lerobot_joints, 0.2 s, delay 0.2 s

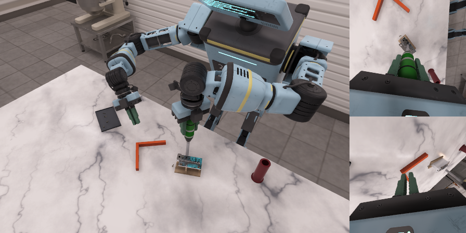R joints 83 62 -56 101 100 -62 -2, 539 -263 85, 21 61 -76, -54 72 43, 7. L joints 131 10 -85 74 -81 99 -52, 552 15 235, -1 -1 -100, -89 46 0, 35. Torso joints 359. Base. Camera 990 261 798, -58 -40 -71, -58 81 1
{"right_j1.pos": 82.8, "right_j2.pos": 62.3, "right_j3.pos": -55.6, "right_j4.pos": 101.4, "right_j5.pos": 100.1, "right_j6.pos": -61.9, "right_j7.pos": -2.1, "right_grip.pos": 7, "left_j1.pos": 130.8, "left_j2.pos": 9.9, "left_j3.pos": -85.5, "left_j4.pos": 74.0, "left_j5.pos": -81.2, "left_j6.pos": 98.7, "left_j7.pos": -52.2, "left_grip.pos": 32, "t1.pos": 358.6, "forward.pos": 0.0, "left.pos": 0.0, "turn_left.pos": 0.0}

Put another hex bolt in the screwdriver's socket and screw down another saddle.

{"right_j1.pos": 86.9, "right_j2.pos": 62.8, "right_j3.pos": -57.7, "right_j4.pos": 98.4, "right_j5.pos": 96.5, "right_j6.pos": -70.0, "right_j7.pos": -32.8, "right_grip.pos": 8, "left_j1.pos": 131.1, "left_j2.pos": 9.8, "left_j3.pos": -85.3, "left_j4.pos": 73.9, "left_j5.pos": -81.0, "left_j6.pos": 98.9, "left_j7.pos": -52.2, "left_grip.pos": 0, "t1.pos": 357.3, "forward.pos": 0.0, "left.pos": 0.0, "turn_left.pos": 0.0}
